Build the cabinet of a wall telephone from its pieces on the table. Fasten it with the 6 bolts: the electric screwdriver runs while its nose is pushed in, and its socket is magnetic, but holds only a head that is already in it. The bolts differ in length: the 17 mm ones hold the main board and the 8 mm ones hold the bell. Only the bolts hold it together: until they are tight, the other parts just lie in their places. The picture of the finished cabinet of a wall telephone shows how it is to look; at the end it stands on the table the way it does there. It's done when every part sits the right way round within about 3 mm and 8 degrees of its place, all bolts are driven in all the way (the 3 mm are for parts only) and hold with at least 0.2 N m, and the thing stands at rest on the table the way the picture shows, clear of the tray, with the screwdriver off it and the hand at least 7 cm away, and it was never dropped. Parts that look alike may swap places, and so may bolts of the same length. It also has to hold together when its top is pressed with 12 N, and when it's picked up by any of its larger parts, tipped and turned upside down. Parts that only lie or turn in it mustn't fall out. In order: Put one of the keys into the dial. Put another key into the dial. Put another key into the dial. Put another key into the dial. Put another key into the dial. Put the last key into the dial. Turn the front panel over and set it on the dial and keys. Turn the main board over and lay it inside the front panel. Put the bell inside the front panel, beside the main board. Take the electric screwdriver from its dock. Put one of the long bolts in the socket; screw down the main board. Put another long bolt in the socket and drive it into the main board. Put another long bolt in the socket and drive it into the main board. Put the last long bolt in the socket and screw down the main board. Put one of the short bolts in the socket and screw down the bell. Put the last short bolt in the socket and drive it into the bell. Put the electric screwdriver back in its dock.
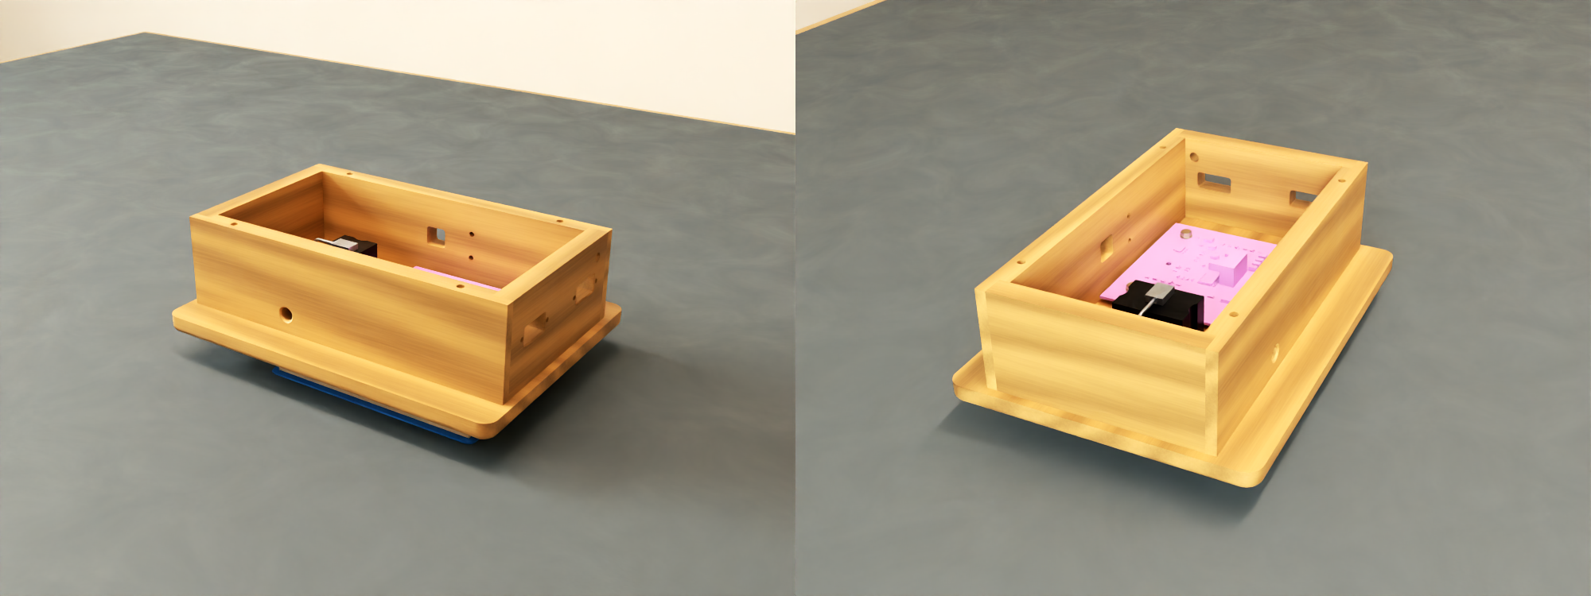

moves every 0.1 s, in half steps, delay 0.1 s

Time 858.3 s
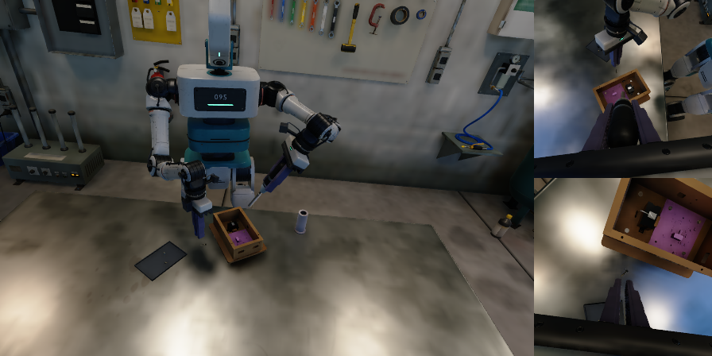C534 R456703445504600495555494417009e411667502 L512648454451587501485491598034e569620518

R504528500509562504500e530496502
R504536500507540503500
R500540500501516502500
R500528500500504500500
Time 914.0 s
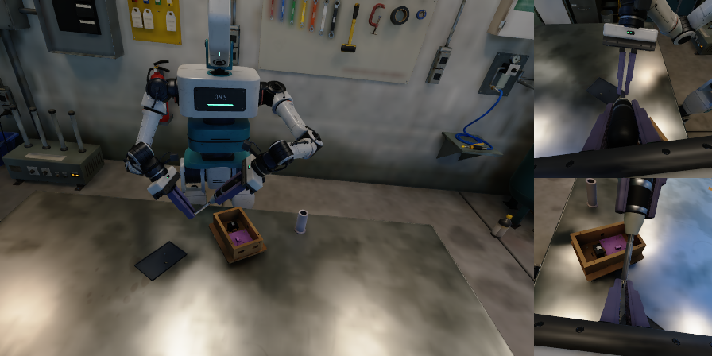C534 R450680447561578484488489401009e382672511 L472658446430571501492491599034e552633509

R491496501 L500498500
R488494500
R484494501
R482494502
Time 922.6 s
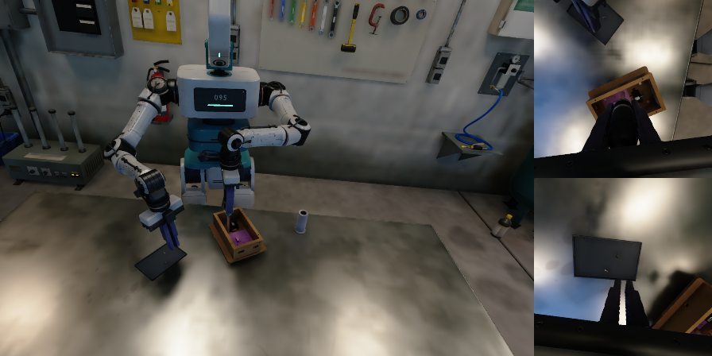C534 R437701428515599499557492582009e379646486 L481672450501600500478500598034e537617499

R495514484496442512500
R495516484496442512500
R492516484496442512500
R490516485498444511500
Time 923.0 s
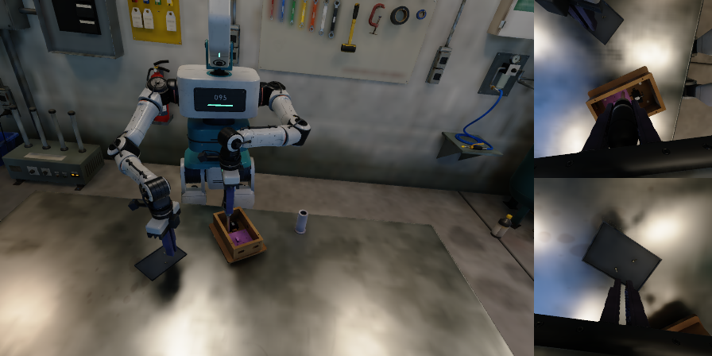C534 R436705425505600501510498600009e386642482 L481672450501600500478500598034e537617499

R492520488498458508500
R495528496498476504500
R497522499498490501500
R497510499
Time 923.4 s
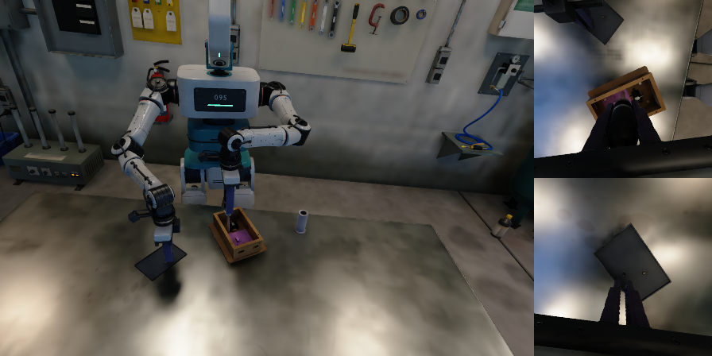C534 R435709423500600501484499599009e388641482 L481672450501600500478500598034e537617499

hold
hold
hold
hold
hold
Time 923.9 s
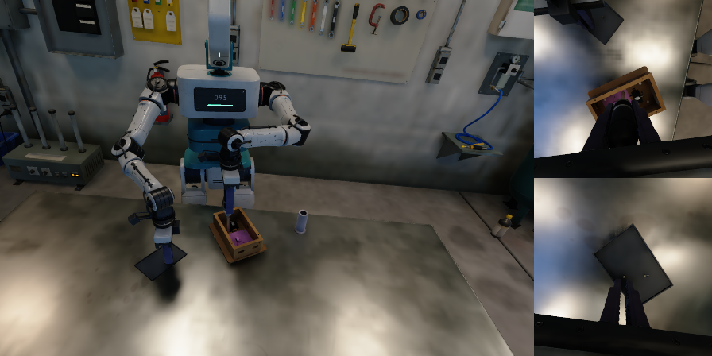C534 R434711423500600501483499598009e388642482 L481672450501600500478500598034e537617499

hold
hold
hold
hold
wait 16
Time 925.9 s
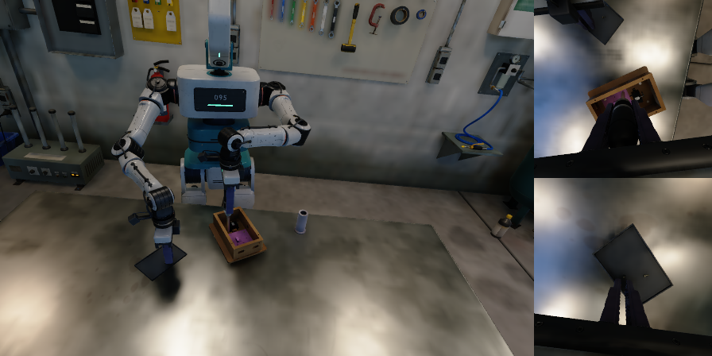C534 R434711423500600501483499599009e388642482 L481672450501600500478500598034e537617499

hold
hold
hold
hold
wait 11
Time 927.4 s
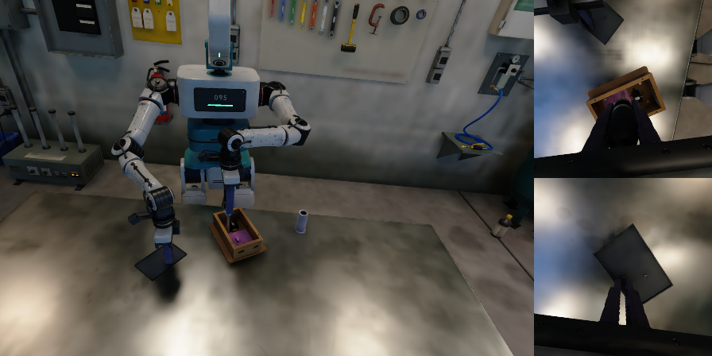C534 R434711423500600501483499599009e388642482 L481672450501600500478500598034e537617499

hold
hold
hold
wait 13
L500502500
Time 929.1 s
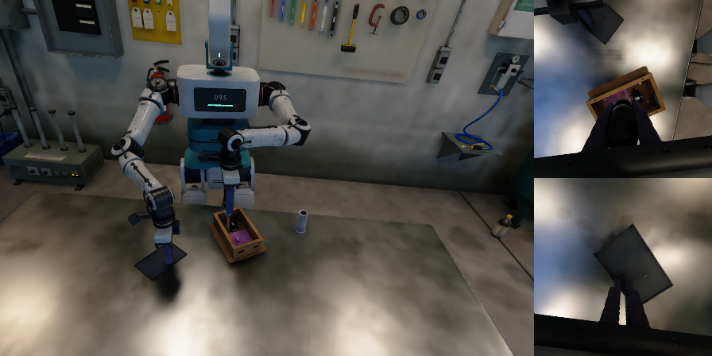C534 R434711423500600501483499599009e388642482 L481672450501600500478500598034e537617499

L501508502
L504510502
L503508501
L502504499
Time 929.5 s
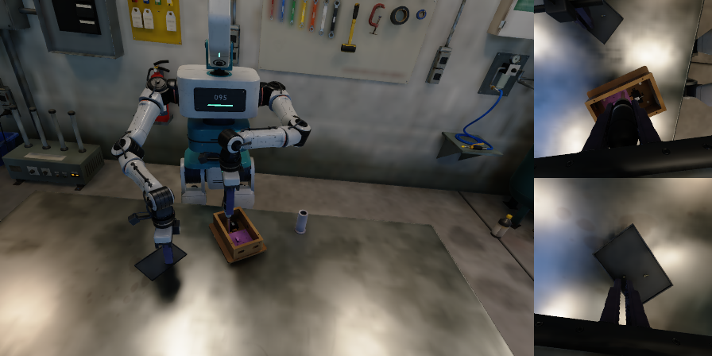C534 R434711423500600501483499599009e388642482 L481674451501600500478500598034e538618499

L502504499
L500504500
L500504500
L500504500
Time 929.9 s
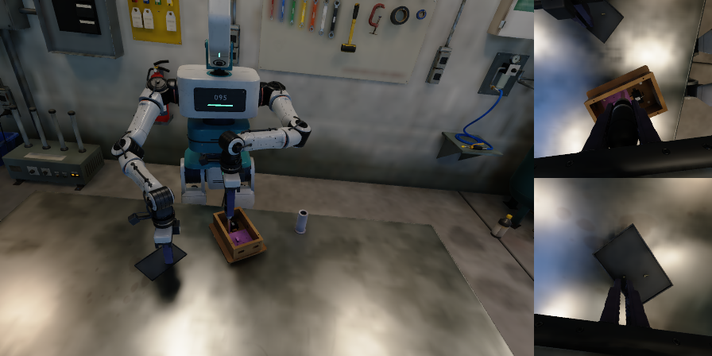C534 R434711423500600501483499599009e388642482 L482675450501600500478500598034e538619500

L500506500
L500504500
hold
hold
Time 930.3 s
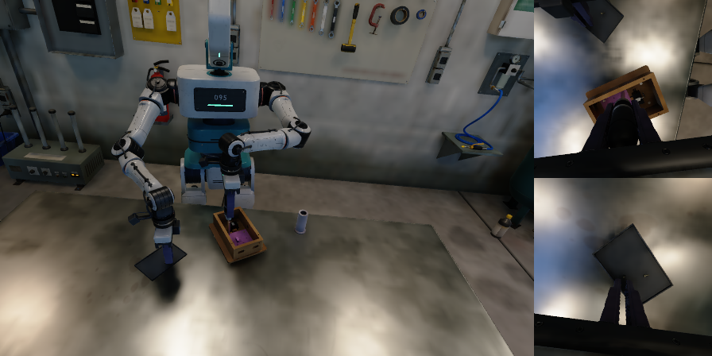C534 R434711423500600501483499599009e388642482 L482677450501600500478500598034e538619500

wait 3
L498500501
L499502503
L501504502
L502502499
L503502498
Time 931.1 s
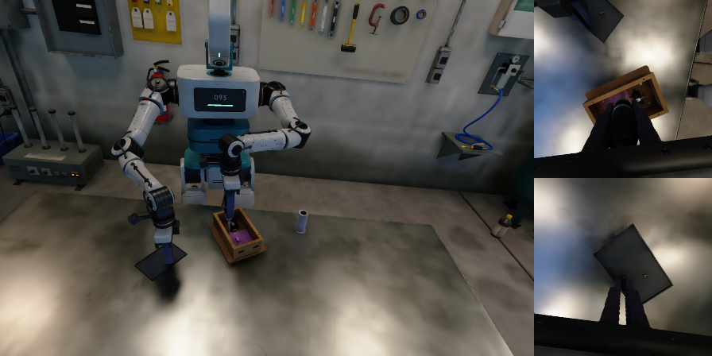C534 R434711423500600501483499599009e388642482 L482677451501600500478500598034e538620500

L502504503
L500502507
L497502502
L495504496
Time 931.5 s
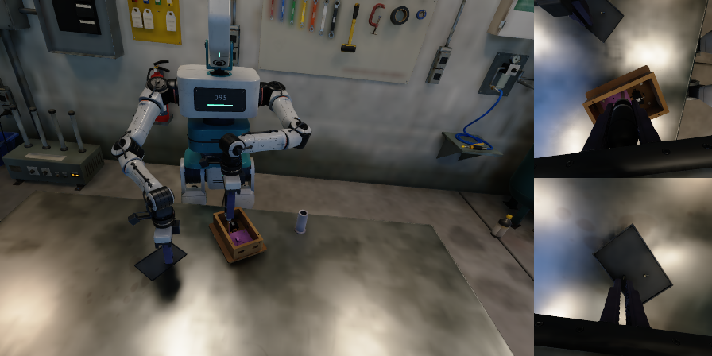C534 R434711423500600501483499599009e388642482 L482678451501600499478501598034e538620500

L501504497
L506502501
L502502503
L494504502
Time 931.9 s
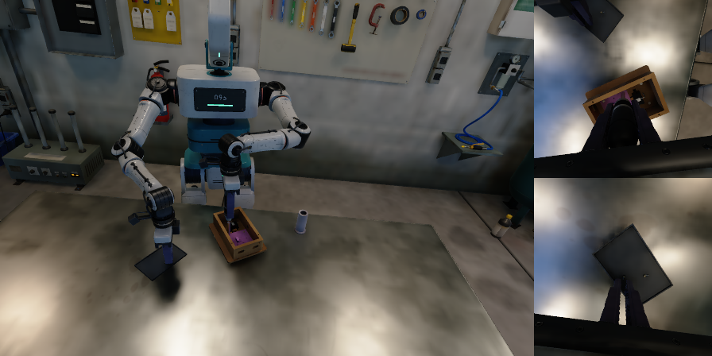C534 R434711423500600501483499599009e388642482 L482678451500600499478501598034e538620500

L496504500
hold
L502504499
hold
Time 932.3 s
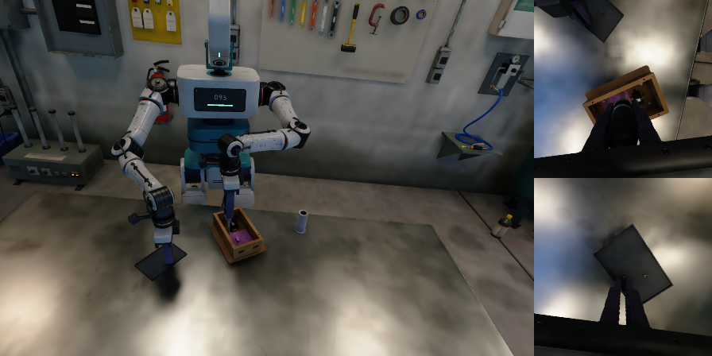C534 R434711423500600501483499599009e388642482 L481678451502600499478501598034e537620500

hold
hold
hold
hold
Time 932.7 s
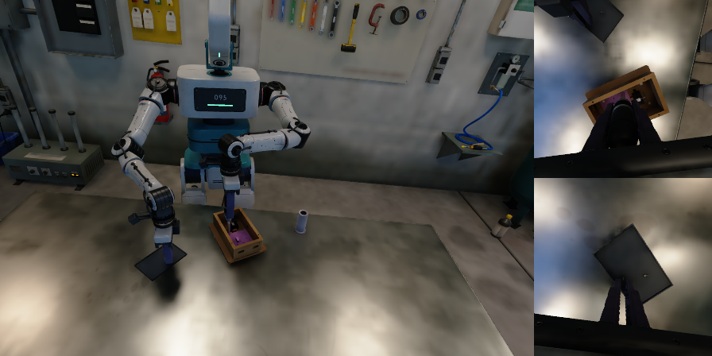C534 R434711423500600501483499599009e388642482 L481678451501600500478501598034e537620500

hold
L500508500
L500510500
hold
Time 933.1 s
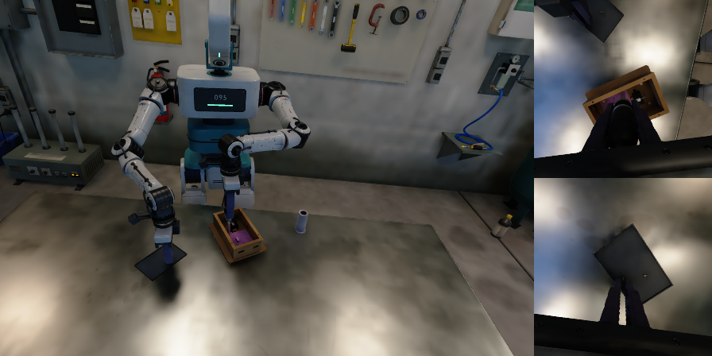C534 R434711423500600501483499599009e388642482 L481678451501600500478501598034e537620500

L500508500
L500510500
hold
hold
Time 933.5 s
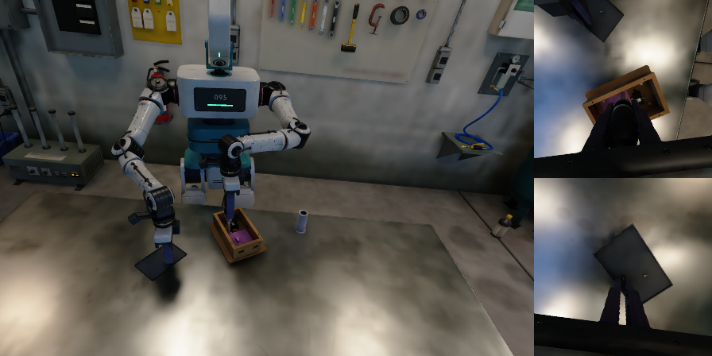C534 R434711423500600501483499599009e388642482 L482678451501600500478501598034e537620500

hold
hold
hold
L500510500e495524503
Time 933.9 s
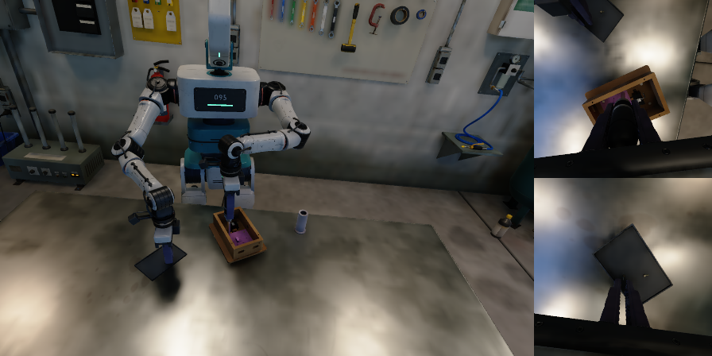C534 R434711423500600501483499599009e388642482 L482679451501600500478501598034e537621500

hold
hold
L500510500
hold
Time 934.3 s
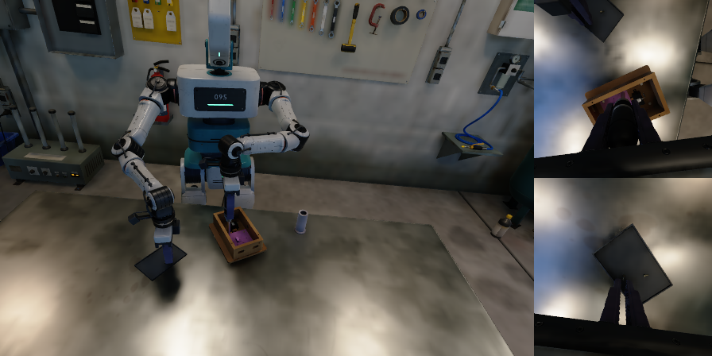C534 R434711423500600501483499599009e388642482 L482679450501600500478501598034e537623500

L500512500
hold
hold
hold
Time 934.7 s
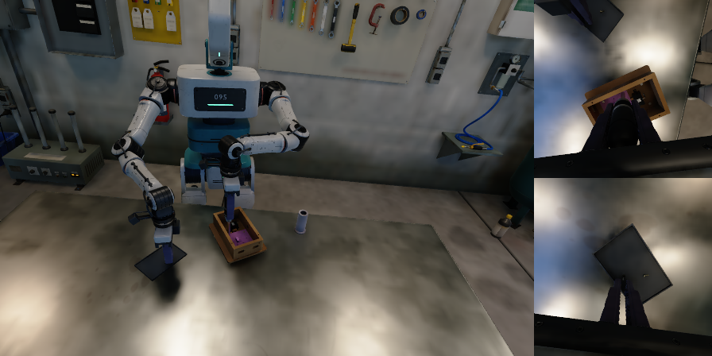C534 R434711423500600501483499599009e388642482 L482679450501600500478501598034e537623500

hold
hold
L498512501
hold
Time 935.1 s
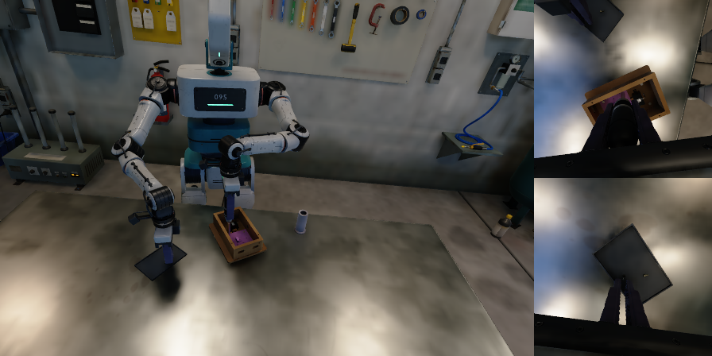C534 R434711423500600501483499599009e388642482 L482679450501600500478501598034e537623500

hold
hold
hold
hold
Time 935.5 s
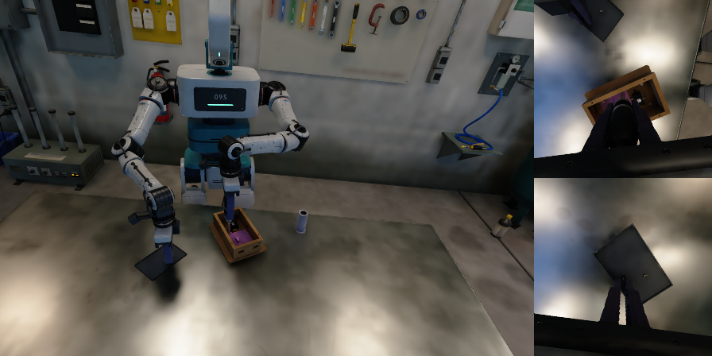C534 R434711423500600500483499599009e388642482 L481679451501600500478501598034e537623500

L500512500
hold
hold
hold
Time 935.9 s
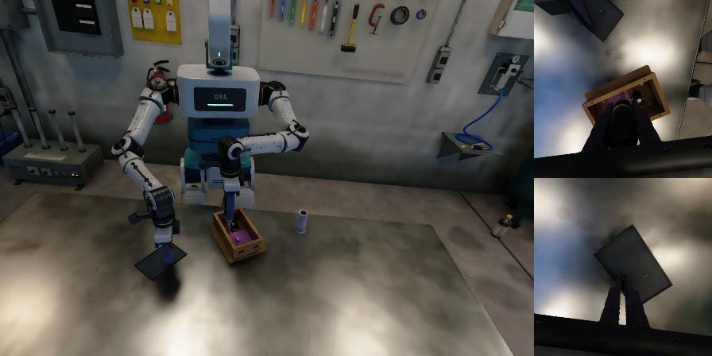C534 R434711423500600500483499599009e388642482 L481679451501600500478501598034e537623500

hold
hold
hold
hold
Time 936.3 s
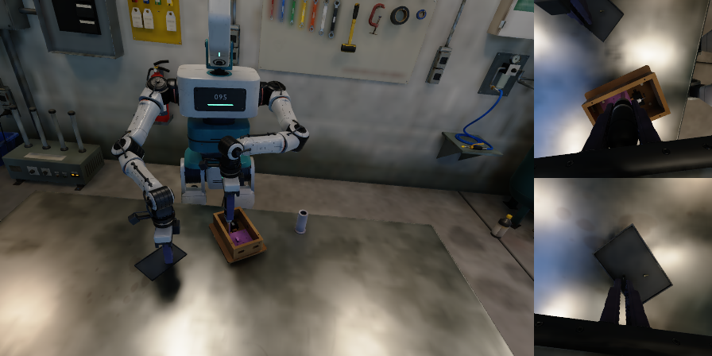C534 R434711423500600501483499599009e388642482 L482679451501600500478501598034e537623500

L500512500
hold
hold
hold
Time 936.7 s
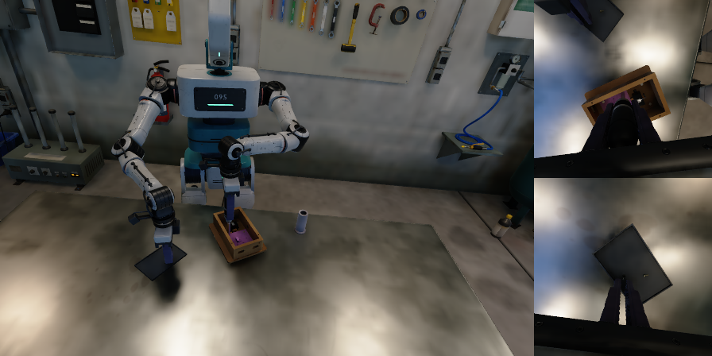C534 R434711423500600500483499599009e388642482 L482680451501600500478501598034e537623500

hold
hold
hold
hold
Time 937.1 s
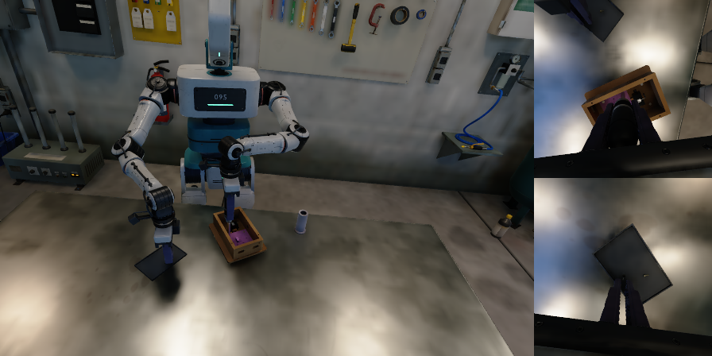C534 R434711423500600501483499599009e388642482 L482680450501600500478501598034e537624500

hold
L500512500
hold
hold
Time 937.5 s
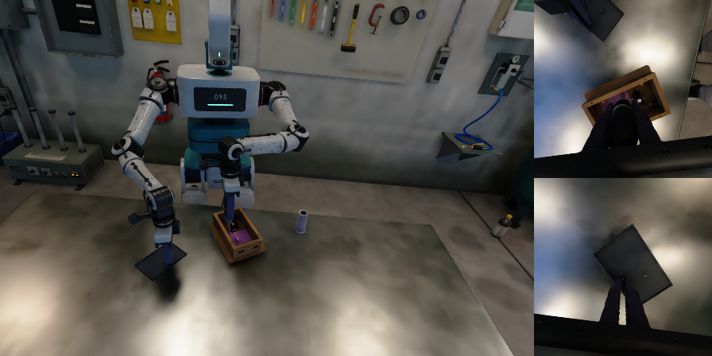C534 R434711423500600500483499599009e388642482 L482680450501600500478501598034e537624500

R497502499500498500500
R483502496500496500500
R470504493500492500500
R472508494500492500500
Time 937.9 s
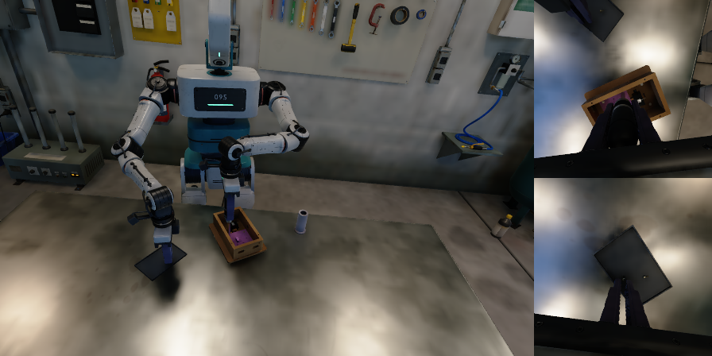C534 R433711423500600500481500598009e387642482 L482680450501600500478501598034e537624500

R482512497
R491512496
R496512498
R500510500
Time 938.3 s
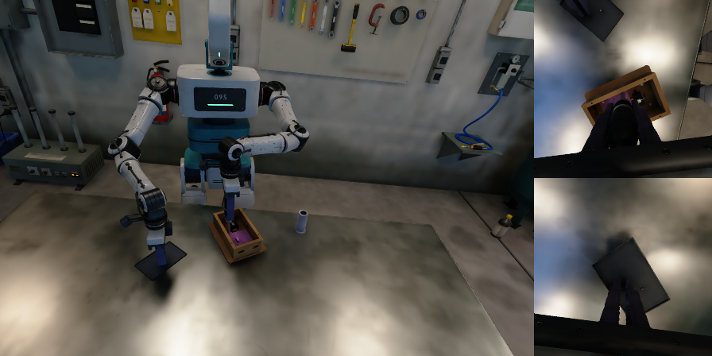C534 R428713422500600500478500598009e385642483 L482680450501600500478501598034e537624500

R500508500
R502506499 L498510501
hold
hold
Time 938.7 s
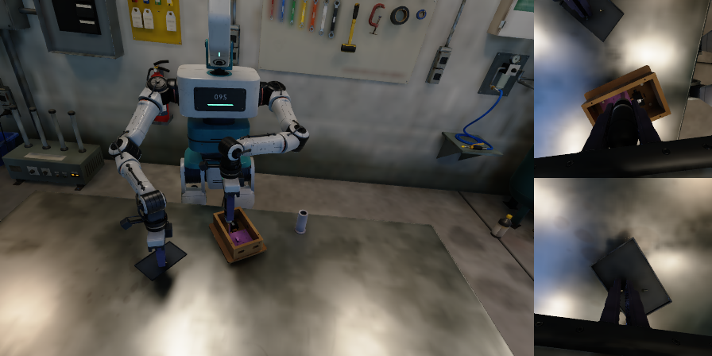C534 R428714422500600500478500598009e385643483 L481680451501600500478501598034e537624500

R500500500500498500497 L500512500
hold
hold
R499502498500502500507
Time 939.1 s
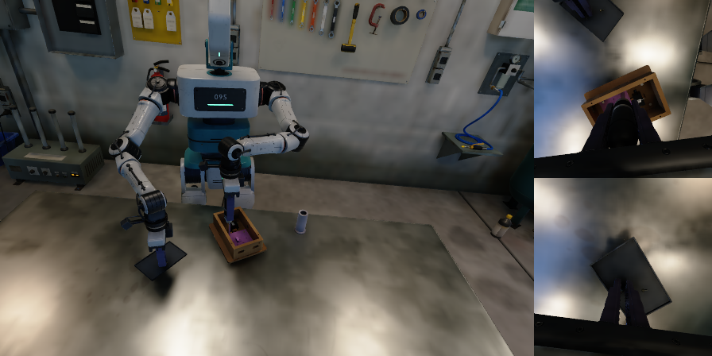C534 R428714422500600500477500597009e385643483 L482680451501600500478501598034e537624500

R499502498500502500497
hold
hold
R500502500500500500507
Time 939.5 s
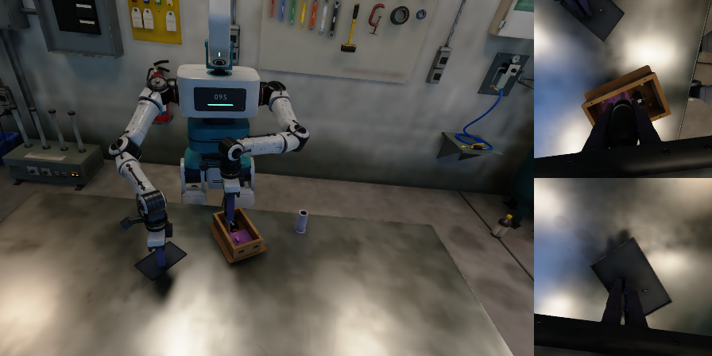C534 R428714422500600500478500597006e385643483 L482680451501600499478501598034e537624500

hold
hold
hold
L498512501
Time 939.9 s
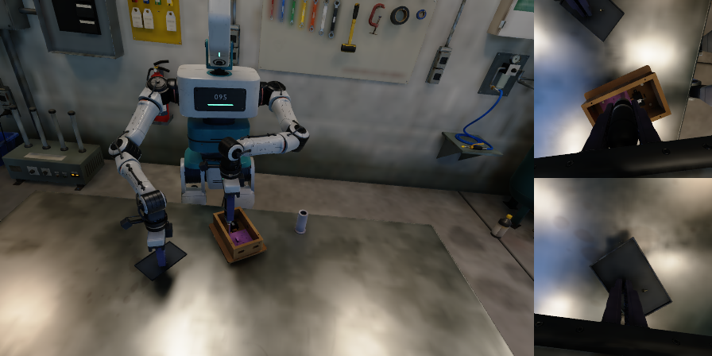C534 R428714422500600500478500597006e385643483 L482680450501600500478501598034e537624500

hold
hold
hold
hold
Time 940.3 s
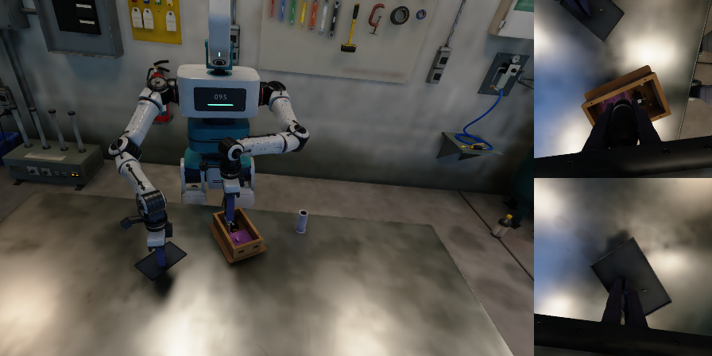C534 R428714422500600500478500597006e385643483 L482681451501600499478501598034e537624500

hold
hold
hold
L500512500
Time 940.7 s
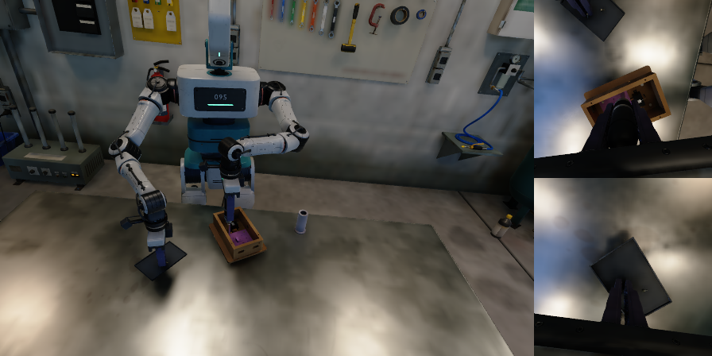C534 R428714422500600500478500597006e385643483 L482681451501600499478501598034e537624500

R500500500500498500490
R493498504
R487496509
R485500507
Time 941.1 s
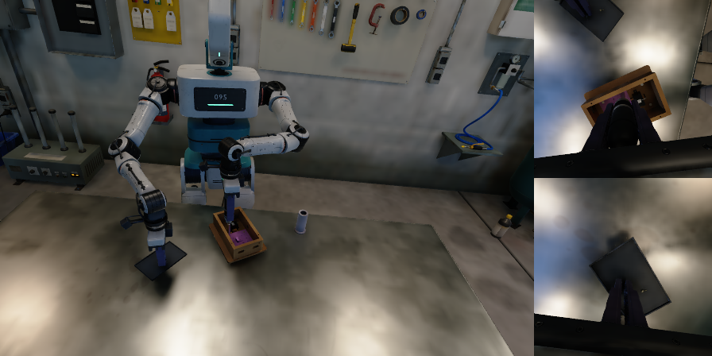C534 R428714422499600500477500597006e384643484 L482681451501600500478501598034e537624500

R486506504
R492506503
R498502501500500500515
R500502500501502502510
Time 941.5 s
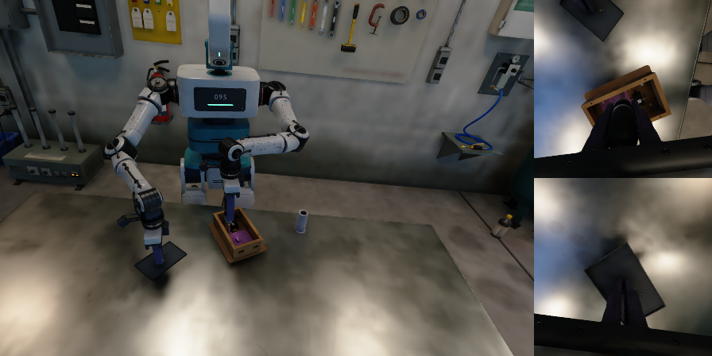C534 R425714424500600500477500597006e381644485 L482681451501600500478501598034e537624500

R499502498
R499502498500500500500
hold
hold
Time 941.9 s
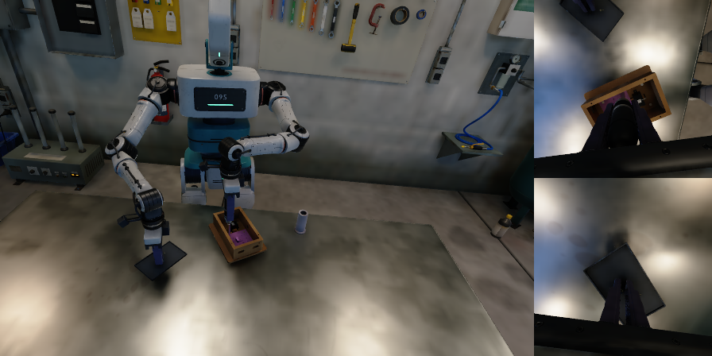C534 R425714424499600500477500597016e381644485 L482681451501600500478501598034e537624500

hold
R500498500
R499496498
R501492497
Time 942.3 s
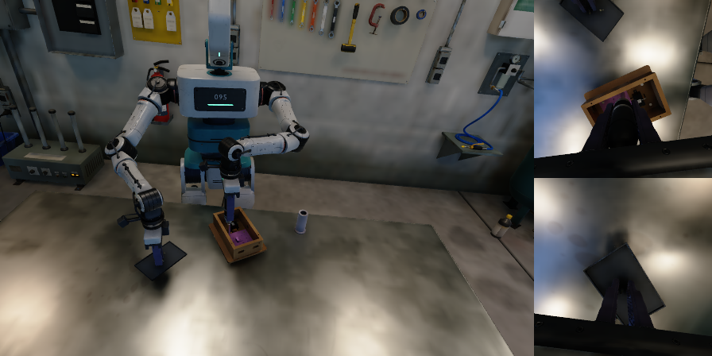C534 R425714424499600500477500597016e381643485 L482681451501600500478501598034e537624500

R502488496
R513488499
R525492503
R528494506
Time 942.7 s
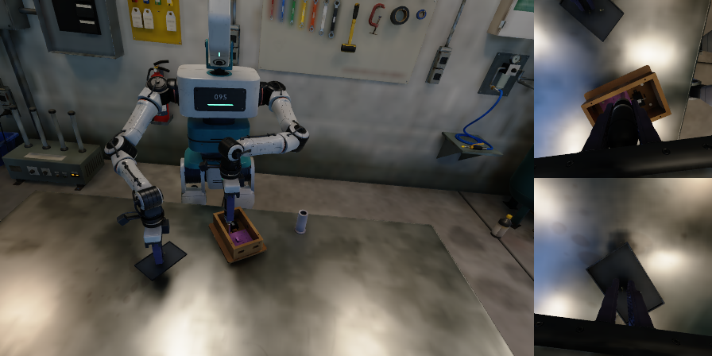C534 R427712424499600500477500597016e382643484 L482681451501600500478501598034e537624500

R523496507
R512498504
hold
R502502499
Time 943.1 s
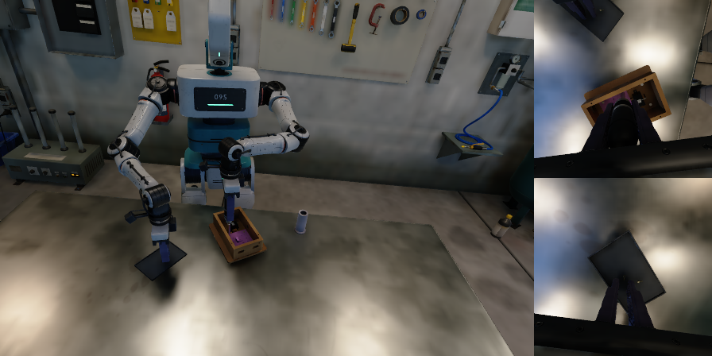C534 R431711425499600500477500597016e384643484 L482681451501600500478501598034e537624500

hold
hold
hold
hold
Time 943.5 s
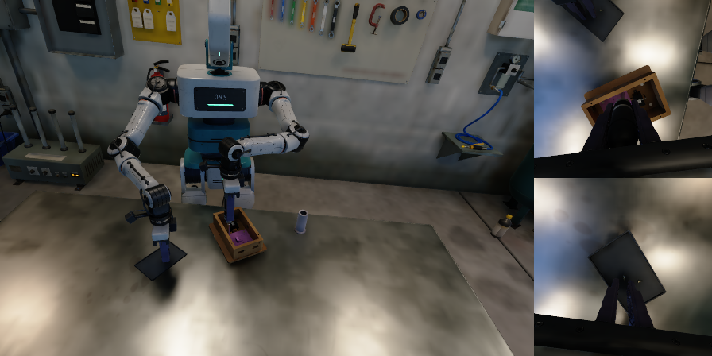C534 R431711425499600500477500597016e384643484 L482681451501600500478501598034e537624500

hold
hold
hold
hold
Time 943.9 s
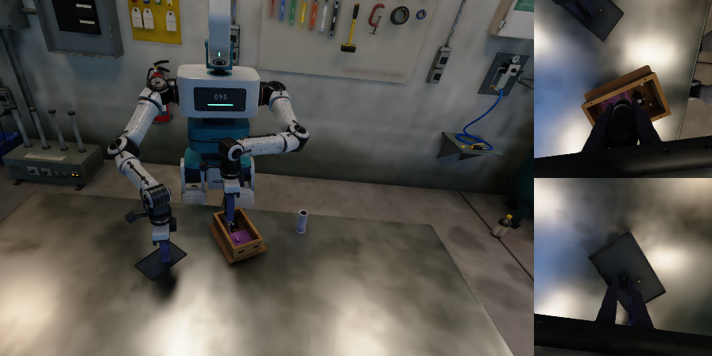C534 R431711425499600500477500597016e384643484 L482681451501600500478501598034e537624500

hold
hold
hold
hold
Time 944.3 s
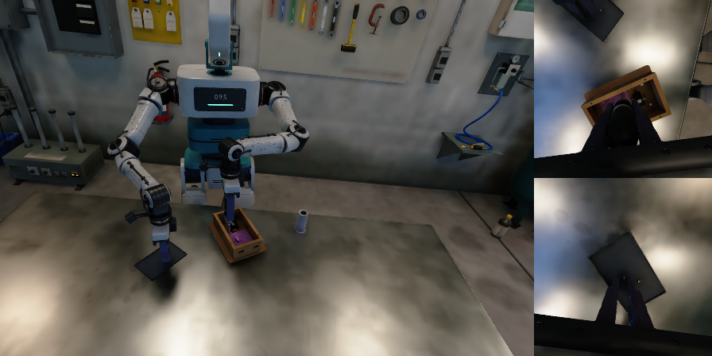C534 R431711425499600500477500597016e384643484 L482681451501600500478501598034e537624500

hold
hold
hold
hold
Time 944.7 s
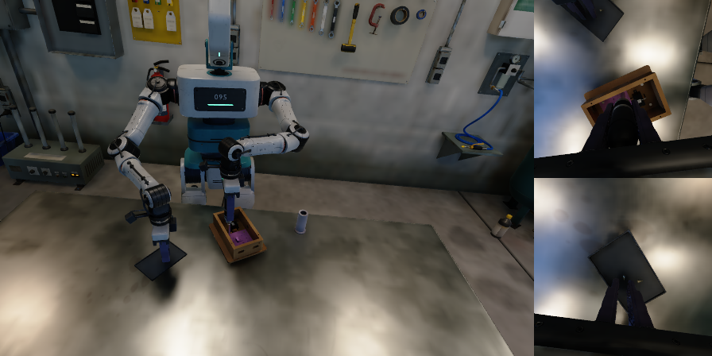C534 R431711425499600500477500597016e384643484 L482681451501600500478501598034e537624500

hold
hold
hold
hold
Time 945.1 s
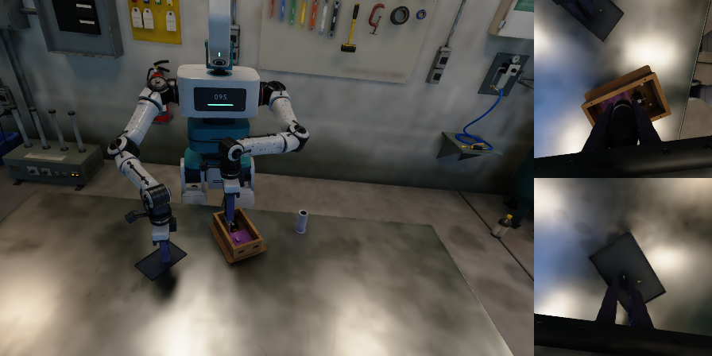C534 R431711425499600500477500597016e384643484 L482681451501600500478501598034e537624500

hold
hold
hold
hold
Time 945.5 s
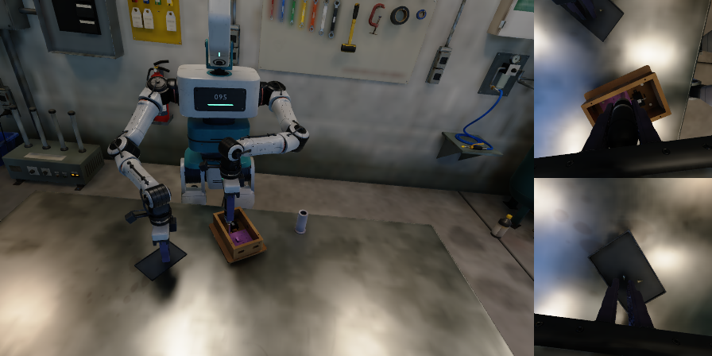C534 R431711425499600500477500597016e384643484 L482681451501600500478501598034e537624500

hold
hold
hold
hold
